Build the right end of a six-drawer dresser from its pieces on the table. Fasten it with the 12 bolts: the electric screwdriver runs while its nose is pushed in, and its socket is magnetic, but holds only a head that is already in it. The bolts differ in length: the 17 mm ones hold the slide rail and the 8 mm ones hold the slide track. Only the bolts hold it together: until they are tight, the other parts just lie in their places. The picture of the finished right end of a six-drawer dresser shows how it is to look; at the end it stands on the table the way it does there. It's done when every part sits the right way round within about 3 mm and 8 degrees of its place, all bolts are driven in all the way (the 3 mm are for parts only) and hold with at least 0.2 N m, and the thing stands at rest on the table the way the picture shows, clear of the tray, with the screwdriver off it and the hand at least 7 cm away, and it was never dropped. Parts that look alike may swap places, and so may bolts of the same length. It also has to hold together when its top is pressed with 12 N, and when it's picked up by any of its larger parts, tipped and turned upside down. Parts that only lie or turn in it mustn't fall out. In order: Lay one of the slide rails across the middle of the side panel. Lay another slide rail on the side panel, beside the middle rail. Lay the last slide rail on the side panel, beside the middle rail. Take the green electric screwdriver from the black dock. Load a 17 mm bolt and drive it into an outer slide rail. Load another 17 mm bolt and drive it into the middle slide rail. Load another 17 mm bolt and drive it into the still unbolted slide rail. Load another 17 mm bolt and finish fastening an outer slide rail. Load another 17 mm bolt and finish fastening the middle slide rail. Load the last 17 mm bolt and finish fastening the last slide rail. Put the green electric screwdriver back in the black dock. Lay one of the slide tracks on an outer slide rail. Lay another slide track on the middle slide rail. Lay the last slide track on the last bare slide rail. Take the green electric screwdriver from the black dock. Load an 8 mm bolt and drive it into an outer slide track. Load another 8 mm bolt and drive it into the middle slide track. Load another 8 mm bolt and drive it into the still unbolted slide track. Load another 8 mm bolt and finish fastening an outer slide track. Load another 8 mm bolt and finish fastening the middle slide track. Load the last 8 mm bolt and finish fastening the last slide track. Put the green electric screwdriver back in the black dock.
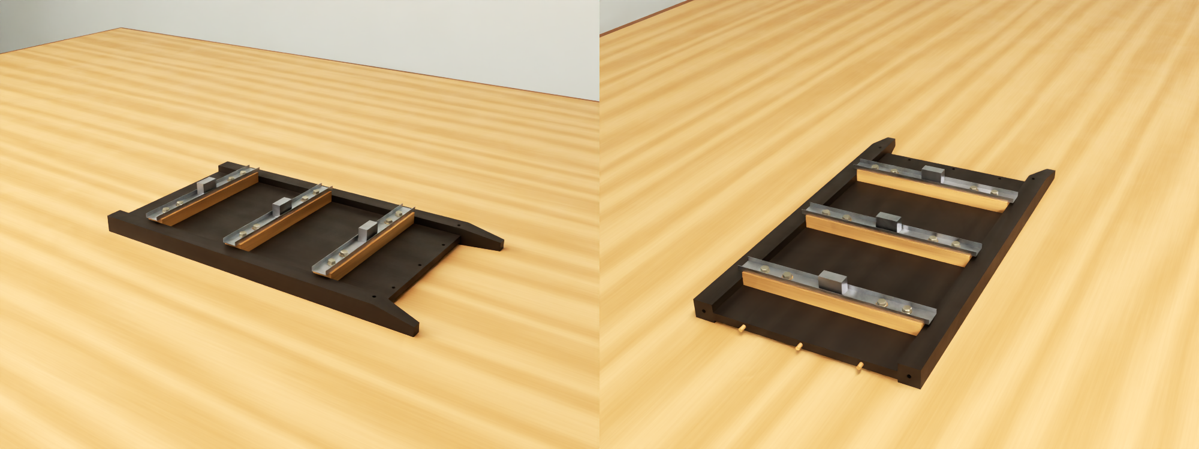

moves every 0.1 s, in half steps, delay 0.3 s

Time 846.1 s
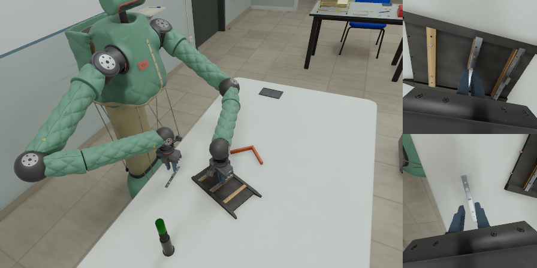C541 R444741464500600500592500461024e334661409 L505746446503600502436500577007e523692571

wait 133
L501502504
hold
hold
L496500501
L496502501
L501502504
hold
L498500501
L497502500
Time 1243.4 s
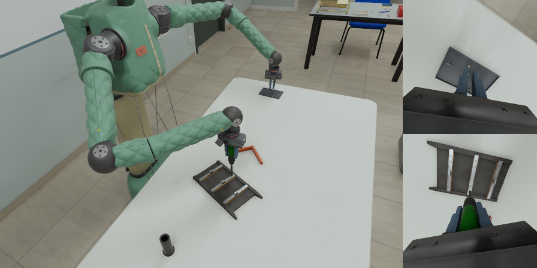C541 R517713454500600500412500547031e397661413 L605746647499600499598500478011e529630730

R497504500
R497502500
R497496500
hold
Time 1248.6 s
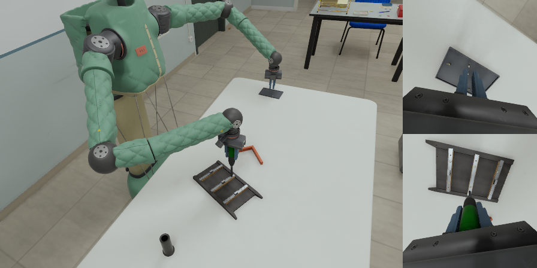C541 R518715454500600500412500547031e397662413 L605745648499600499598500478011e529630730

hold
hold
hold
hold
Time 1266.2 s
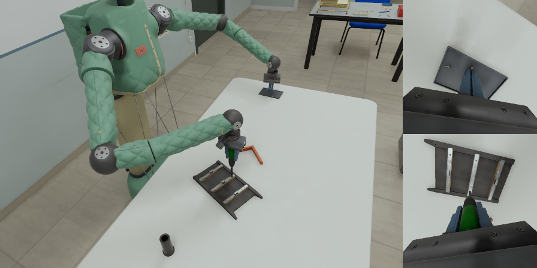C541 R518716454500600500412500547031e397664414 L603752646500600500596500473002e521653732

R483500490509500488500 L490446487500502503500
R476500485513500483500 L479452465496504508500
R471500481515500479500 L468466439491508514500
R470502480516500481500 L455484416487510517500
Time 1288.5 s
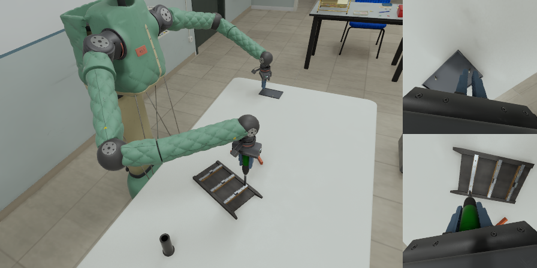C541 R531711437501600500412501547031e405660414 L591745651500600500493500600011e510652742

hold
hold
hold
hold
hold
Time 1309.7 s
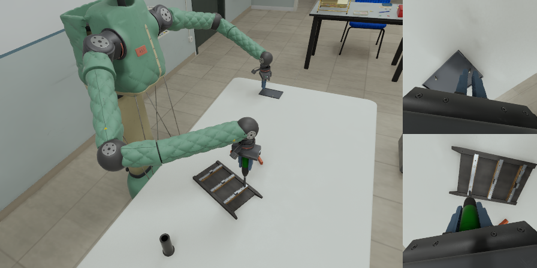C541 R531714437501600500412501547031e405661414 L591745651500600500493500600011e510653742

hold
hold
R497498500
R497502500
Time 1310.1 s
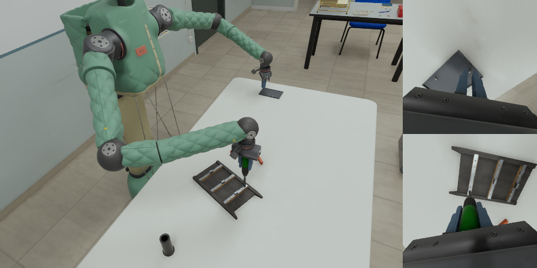C541 R531714437501600500412501547031e405661414 L591745651500600500493500600011e510653742

R497508500
R497510500
hold
hold
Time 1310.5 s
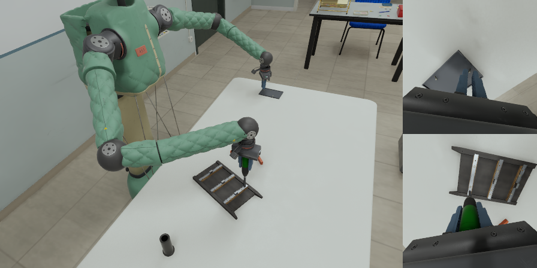C541 R531714437501600500412501547031e405661415 L591745651500600500493500600011e510653742

hold
hold
hold
hold
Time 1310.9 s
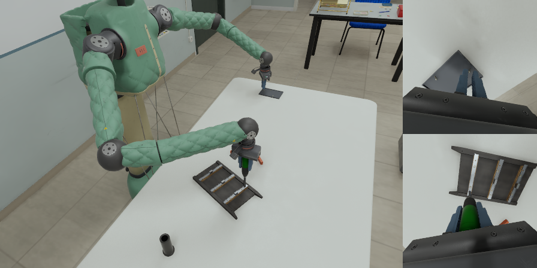C541 R531715437501600500412501547031e405661415 L591745651500600500493500600011e510653742

hold
Re510526513
R497506500
R497508500
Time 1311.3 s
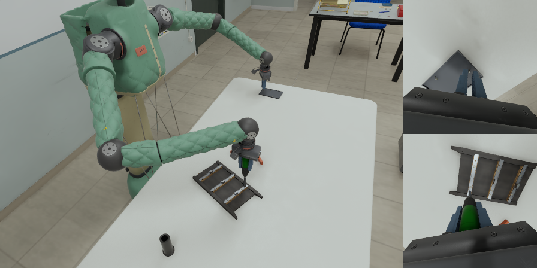C541 R531715437501600500412501547031e405661415 L591745651500600500493500600011e510653742

L502500499500502500500
L506508501500504500500
R497506500 L510514500500506500500
L513518500500506500500
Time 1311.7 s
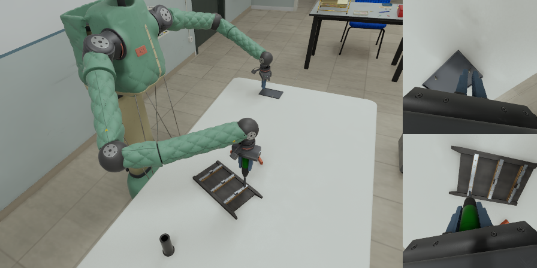C541 R531715437501600500412500547031e405664416 L591745651500600500493500600011e510653742

R497506500 L508516501
R497506500 L503512500499502498500
L499506498
R496506501 L497504500
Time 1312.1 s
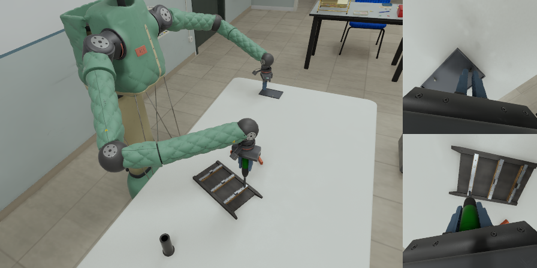C541 R531715437501600501412500547031e405664416 L593749651500600500496500600011e511655740

hold
R497506500 L497498500502500499496
R497508500
L499496498500500500500
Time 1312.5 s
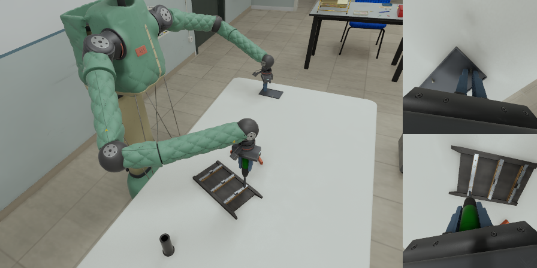C541 R531716437501600500412501547031e405664416 L594751651500600499497501600011e511656740

hold
L499496498
L505496494500500500497
L513494490
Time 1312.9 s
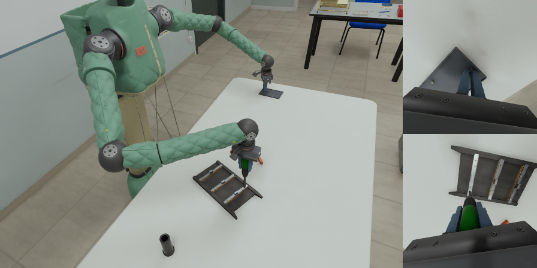C541 R531716437501600500412501547031e405664416 L594751651500600500497500600007e511657740

R497508500 L516496488
L516496491
L508498494
L502496496500500500505
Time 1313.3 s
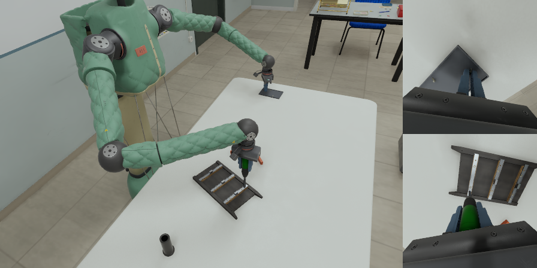C541 R531716437501600501412501547031e405664416 L596751650500600500497500600006e512658738

hold
hold
hold
hold
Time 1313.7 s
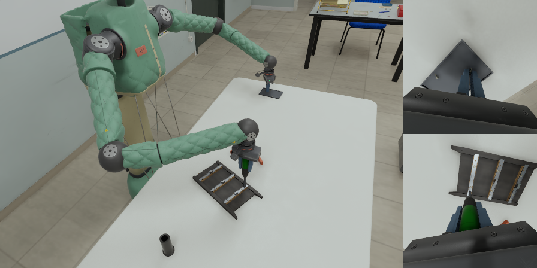C541 R531716437501600501412500547031e405664416 L598751649500600500497500600006e513659737

hold
hold
hold
hold
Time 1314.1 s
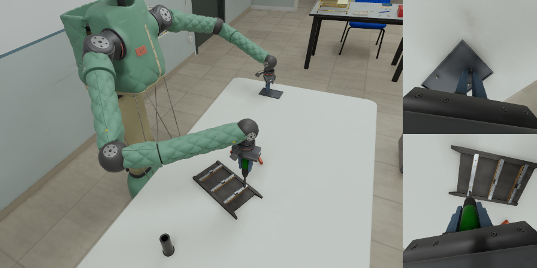C541 R531716437501600501412500547031e405664416 L598751649500600499497501600011e513659737

Le496530488
hold
hold
hold
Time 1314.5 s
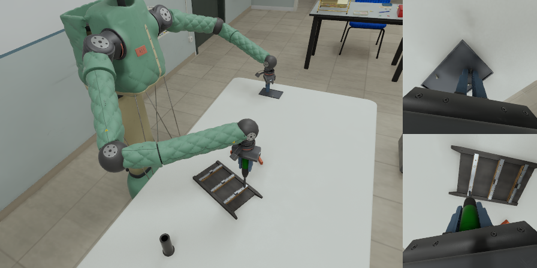C541 R531716437501600501412500547031e405664416 L598751649500600499497501600011e513659737

hold
L499490498
L497484500502500499503
L493476500
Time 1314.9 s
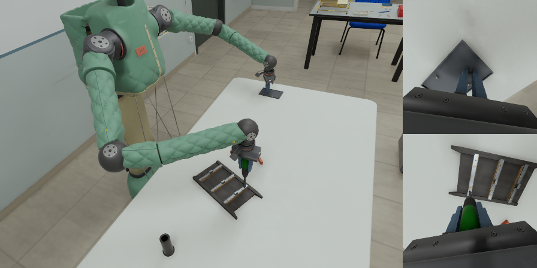C541 R531716437501600501412501547031e405664416 L598751649500600500497500600011e512662736

L486476501
L476478501500500500495
L467482499
L469486498
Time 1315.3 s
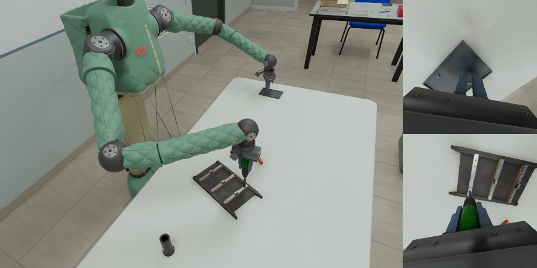C541 R531716437501600501412500547031e405664416 L598749649500600500497500600014e512661737

L476490498
R497508500
hold
L497496500
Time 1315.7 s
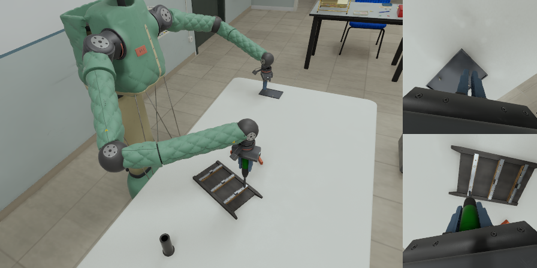C541 R531716437501600501412501547031e405664416 L592746649500600500497500600008e510657740

hold
hold
hold
hold
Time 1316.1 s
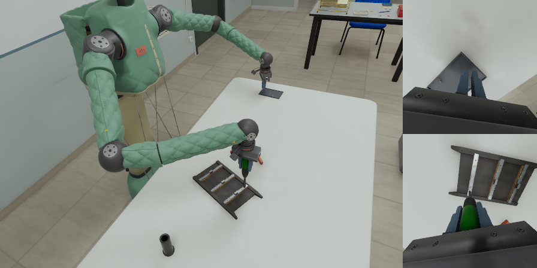C541 R531716437501600501412500547031e405664416 L591746649500600500497500600008e510657741

hold
hold
hold
hold
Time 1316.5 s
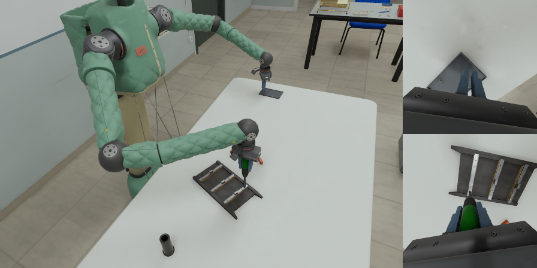C541 R531716437501600501412500547031e405664416 L591745649500600500497500600008e510657741

hold
hold
hold
hold
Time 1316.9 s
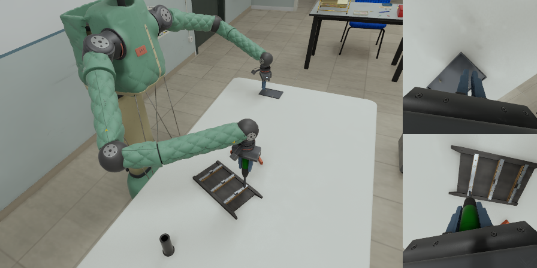C541 R531716437501600501412500547031e405664416 L591746649500600500497500600008e510657741

hold
hold
hold
hold
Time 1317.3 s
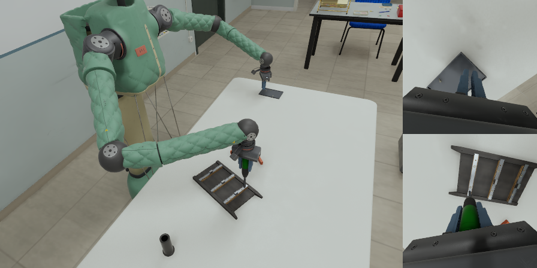C541 R531716437501600501412500547031e405664416 L591746649500600500497500600008e510657741

hold
hold
hold
hold
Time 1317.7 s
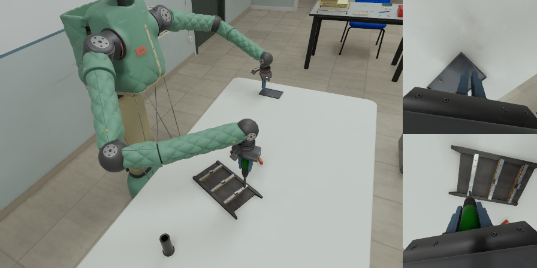C541 R531716437501600501412500547031e405664416 L591746649500600500497500600008e510657741

hold
hold
hold
hold
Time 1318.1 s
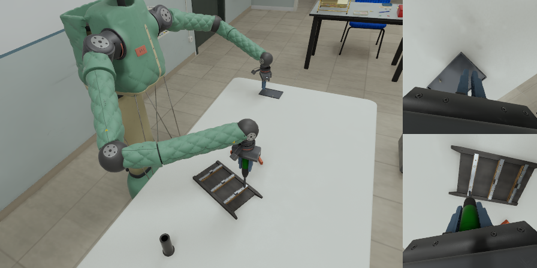C541 R531716437501600501412500547031e405664416 L591746649500600500497500600008e510657741

hold
hold
hold
hold
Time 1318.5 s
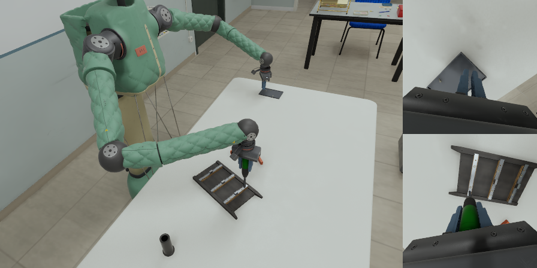C541 R531716437501600501412500547031e405664416 L591746649500600500497500600008e510657741

hold
hold
hold
L502502499
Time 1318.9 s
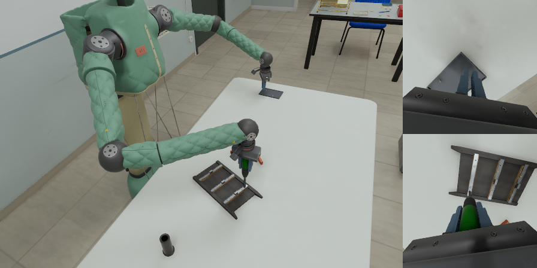C541 R531716437501600501412500547031e405664416 L591746649500600500497500600008e510657741

L509512498
L509516498
L507516500
L504512499499500498500
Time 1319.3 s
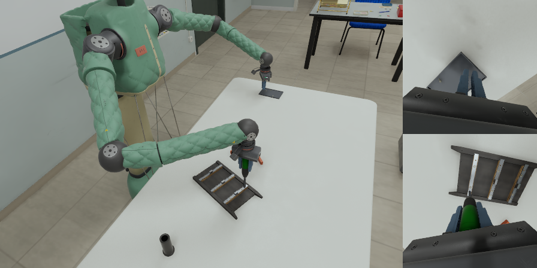C541 R531716437501600501412500547031e405664416 L591746649500600500497500600008e510657741

L502510499
L498506501
L498506501
hold
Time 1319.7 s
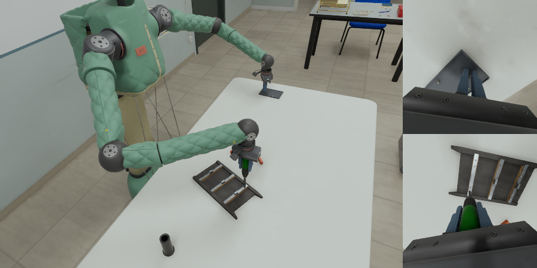C541 R531716437501600501412500547031e405664416 L593750649500600500497500600008e511659739

hold
hold
hold
hold
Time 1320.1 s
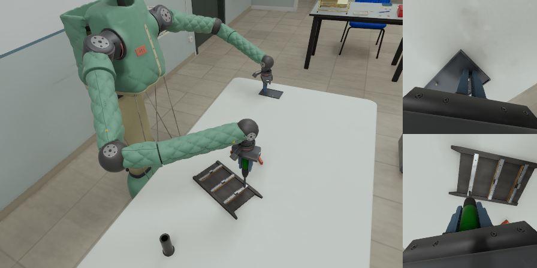C541 R531716437501600501412500547031e405664416 L593752649501600499497501600008e511660739

hold
hold
hold
hold
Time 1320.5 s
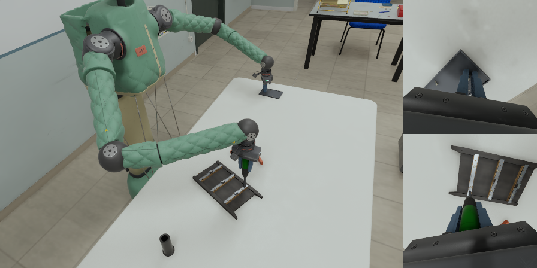C541 R531716437501600501412500547031e405664416 L593752649501600499497501600008e511660739

hold
hold
hold
hold
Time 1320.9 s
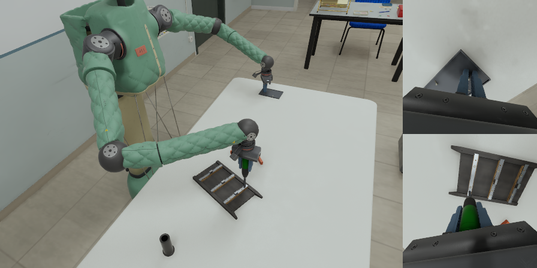C541 R531716437501600501412500547031e405664416 L593752649501600499497501600008e511660739

hold
hold
hold
hold
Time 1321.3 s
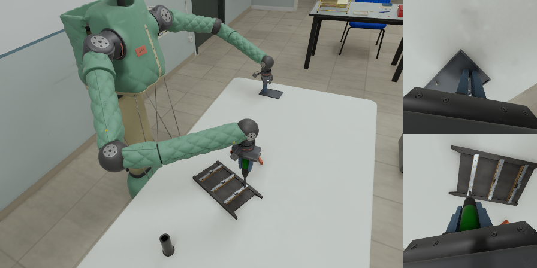C541 R531716437501600501412500547031e405664416 L593752649501600499497501600008e511660739

hold
hold
hold
hold
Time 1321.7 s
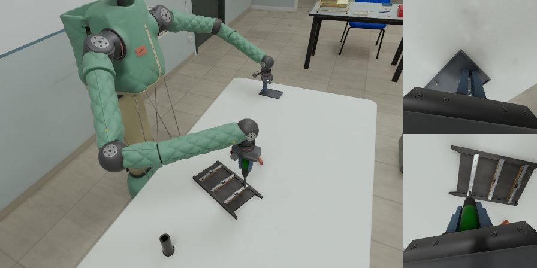C541 R531716437501600501412500547031e405664416 L593752649501600499497501600008e511660739

hold
hold
hold
hold
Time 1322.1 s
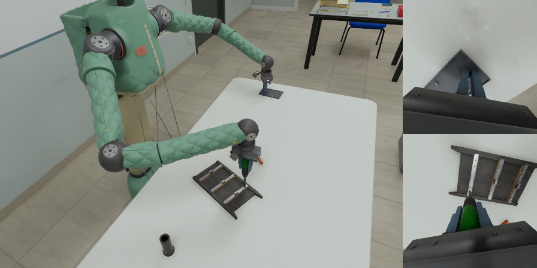C541 R531716437501600501412500547031e405664416 L593752649501600499497501600008e511660739

hold
hold
hold
hold
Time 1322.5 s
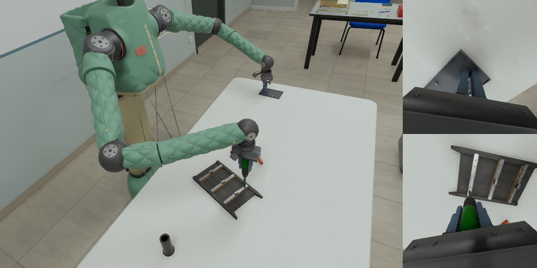C541 R531716437501600501412500547031e405664416 L593752649501600499497501600008e511660739

hold
hold
hold
hold
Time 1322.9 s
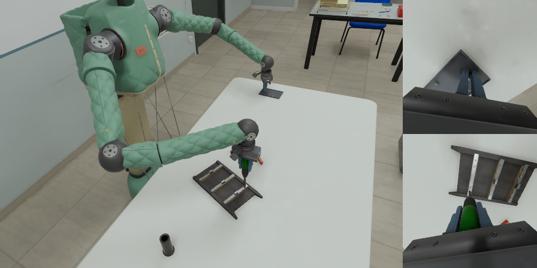C541 R531716437501600501412500547031e405664416 L593752649501600499497501600008e511660739

hold
hold
hold
hold
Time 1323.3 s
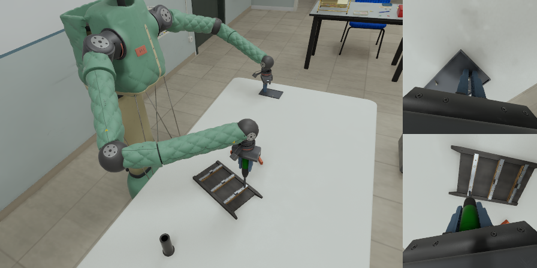C541 R531716437501600501412500547031e405664416 L593752649501600499497501600008e511660739

hold
hold
hold
hold
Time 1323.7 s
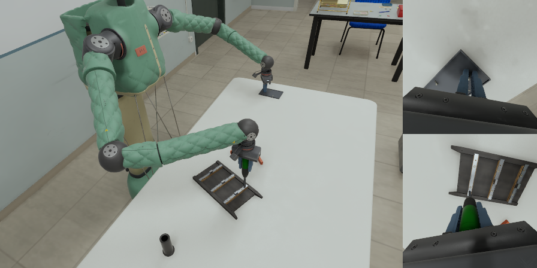C541 R531716437501600501412500547031e405664416 L593752649501600499497501600008e511660739

hold
hold
hold
hold
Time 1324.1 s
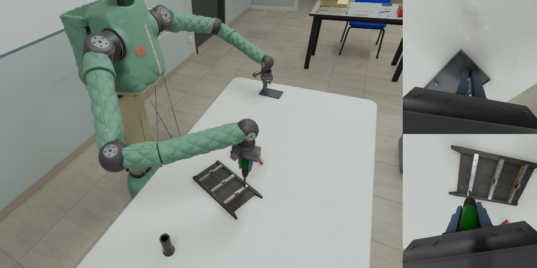C541 R531716437501600501412500547031e405664416 L593752649501600499497501600008e511660739

hold
hold
hold
hold
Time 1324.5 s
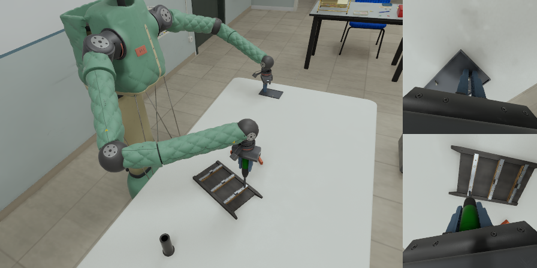C541 R531716437501600501412500547031e405664416 L593752649501600499497501600008e511660739

hold
hold
hold
hold
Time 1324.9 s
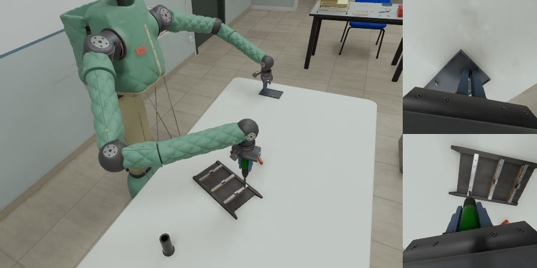C541 R531716437501600501412500547031e405664416 L593752649501600499497501600008e511660739

hold
hold
hold
hold
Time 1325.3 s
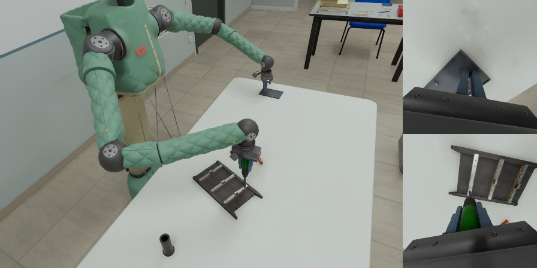C541 R531716437501600501412500547031e405664416 L593752649501600499497501600008e511660739

hold
hold
hold
hold
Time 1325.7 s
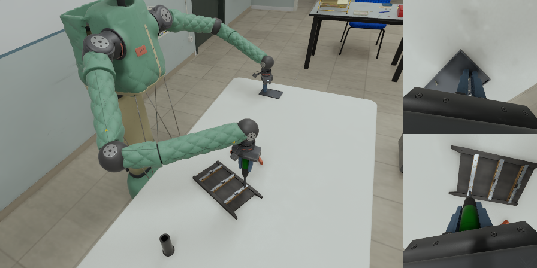C541 R531716437501600501412500547031e405664416 L593752649501600499497501600008e511660739

hold
hold
hold
hold
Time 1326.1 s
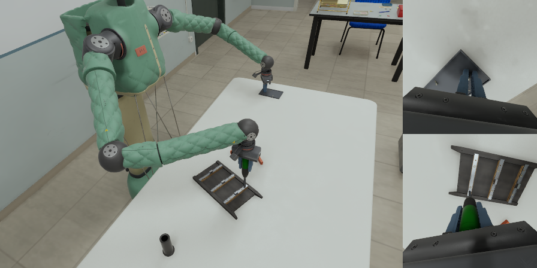C541 R531716437501600501412500547031e405664416 L593752649501600499497501600008e511660739

hold
hold
hold
hold
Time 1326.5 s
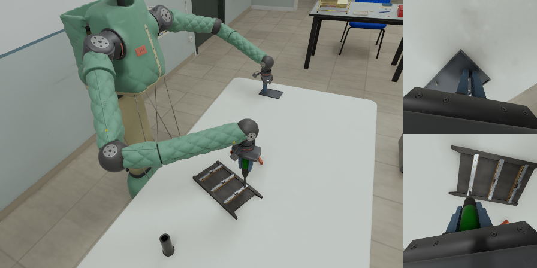C541 R531716437501600501412500547031e405664416 L593752649501600499497501600008e511660739

hold
hold
hold
hold
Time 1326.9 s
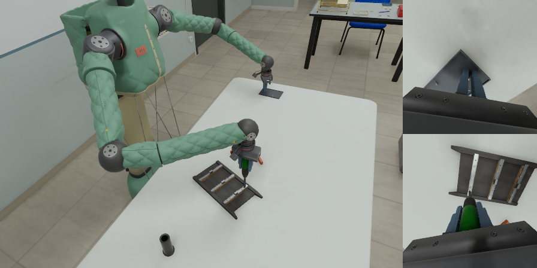C541 R531716437501600501412500547031e405664416 L593752649501600499497501600008e511660739

L497498500500500500492
hold
hold
hold
